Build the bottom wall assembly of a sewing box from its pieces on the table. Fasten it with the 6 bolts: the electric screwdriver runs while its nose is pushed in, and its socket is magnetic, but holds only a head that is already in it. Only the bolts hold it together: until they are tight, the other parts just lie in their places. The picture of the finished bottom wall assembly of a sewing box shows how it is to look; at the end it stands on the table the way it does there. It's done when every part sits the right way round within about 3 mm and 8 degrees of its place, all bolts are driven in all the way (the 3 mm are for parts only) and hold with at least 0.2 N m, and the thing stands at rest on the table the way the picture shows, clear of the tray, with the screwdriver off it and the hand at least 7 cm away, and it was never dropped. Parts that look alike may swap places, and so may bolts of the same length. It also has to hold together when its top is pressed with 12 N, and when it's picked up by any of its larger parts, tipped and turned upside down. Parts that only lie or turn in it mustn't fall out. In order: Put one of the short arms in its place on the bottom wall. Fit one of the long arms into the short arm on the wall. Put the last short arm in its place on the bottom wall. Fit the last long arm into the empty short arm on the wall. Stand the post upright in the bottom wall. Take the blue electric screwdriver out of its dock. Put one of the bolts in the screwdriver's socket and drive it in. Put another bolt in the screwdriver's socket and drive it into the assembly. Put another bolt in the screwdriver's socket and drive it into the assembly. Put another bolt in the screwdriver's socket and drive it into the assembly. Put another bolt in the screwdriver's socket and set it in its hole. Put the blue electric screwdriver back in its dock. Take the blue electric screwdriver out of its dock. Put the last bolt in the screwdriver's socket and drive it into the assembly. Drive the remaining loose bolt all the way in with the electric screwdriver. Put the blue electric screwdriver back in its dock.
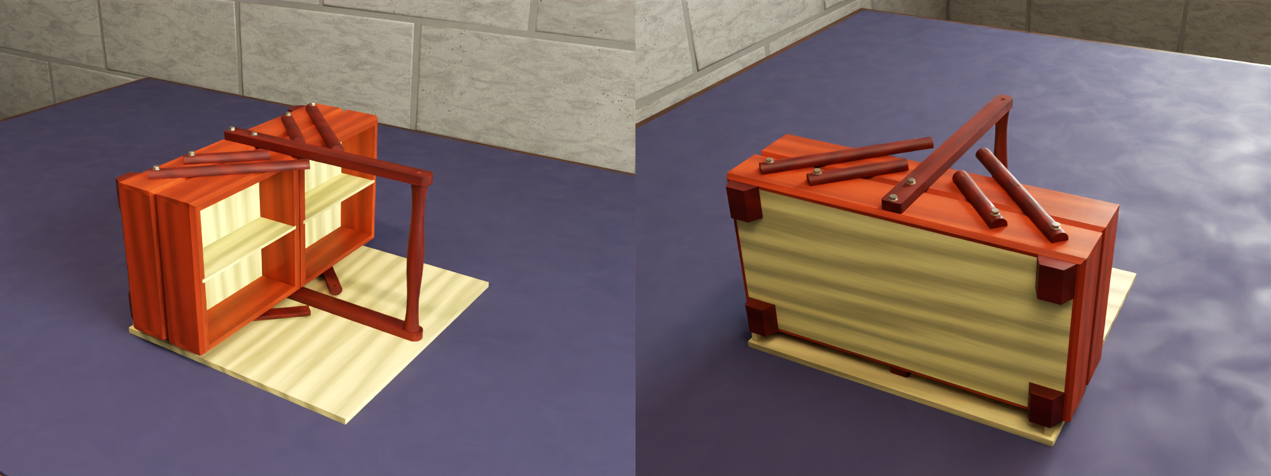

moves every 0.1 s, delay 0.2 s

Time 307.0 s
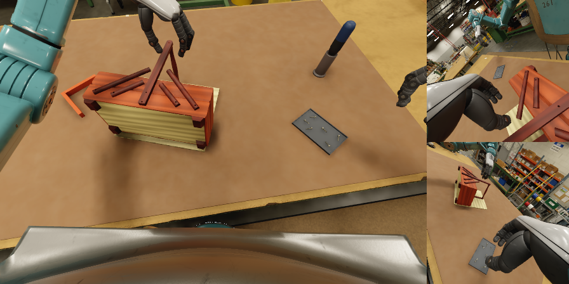C562 R592568306488599492443500582034t515522624i521571625m504571625e627569240 L474572350501600497401502515039t515480624i521426626m504426625e419557305

L505500492
hold
hold
L500500500
hold
hold
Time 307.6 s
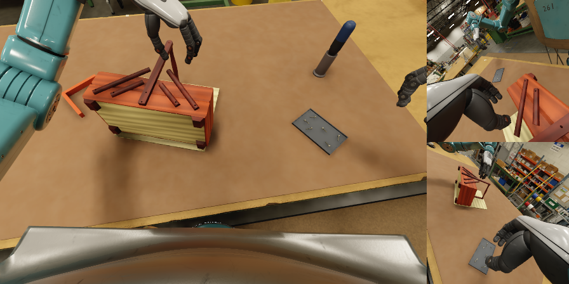C562 R592568306488599492443500582034t515522624i521571625m504571625e627569240 L478571345502600497401502514039t515480624i521426626m504426625e419560304

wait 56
Li500499500
Lt500504501i501495501m500498500
Lt500513501i501486501m500490501
Lt500523500i502476500m501479501
Lt501525499i502476498m502473500
Lt501519498i502486498m502479499
Lt500510498i501492498
hold
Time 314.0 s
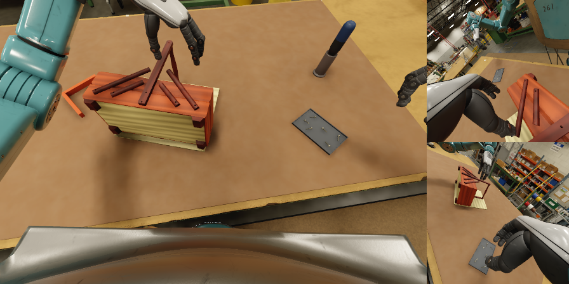C562 R592568306488599492443500582034t515522624i521571625m504571625e627569240 L478571345502600497401502515084t515502625i523402626m505405627e419560304

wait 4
Rt500500501
Rt500499501i500503501m500499500
Rt500491502i499512502m500489494
Rt500479501i497523501m501478477
Rt500473499i495525499m501475460
Rt500475497i498522497m500486462
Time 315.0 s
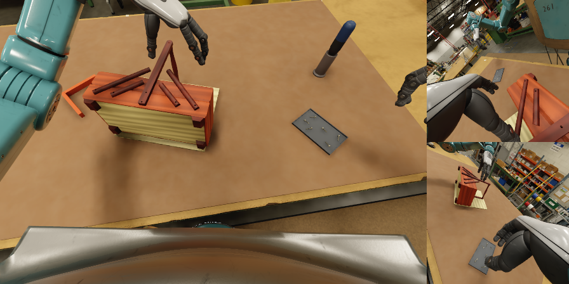C562 R592568306488599492443500582040t515516626i520579627m505564621e627569240 L478571345502600497401502515096t515512623i524394624m506394626e419560304

Ri498513497
Ri498505498m501499490
Rm501499495
hold
hold
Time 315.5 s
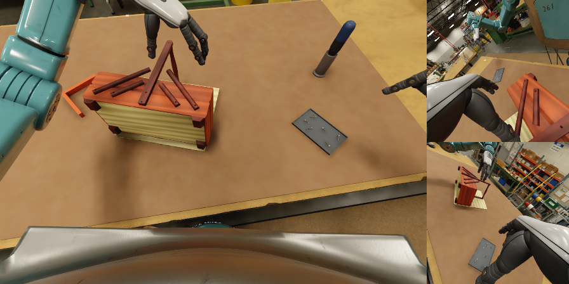C562 R592568306488599492443500582071t515488623i517604624m506544578e627569240 L478571345502600497401502515096t515512623i524394624m506394626e419560304

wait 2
B500499500
B501494499
B503485498
B505475497
B507466496
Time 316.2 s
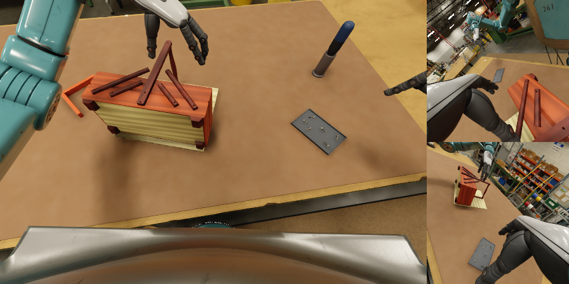C562 R592568306489599492443500582070t515487623i515601625m507543575e626569240 L478571345502600497401503515096t515512623i524394624m506394626e419560304

B509457496
B510450495
B511444494
B512439493
B512436493
